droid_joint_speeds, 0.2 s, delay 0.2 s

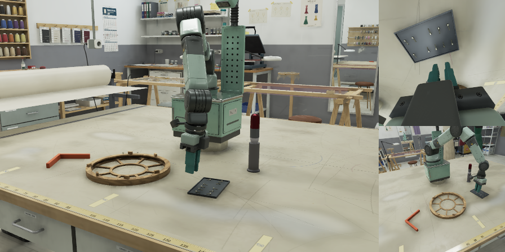R joints -23 58 10 89 -22 37 -46, 467 211 67, 0 -10 -100, 100 4 0, 17. Camera 1460 827 465, -83 -52 -22, -53 85 0

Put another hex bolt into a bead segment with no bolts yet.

[0.00, 0.15, 0.02, -0.11, -0.01, -0.05, -0.04, 0.82]
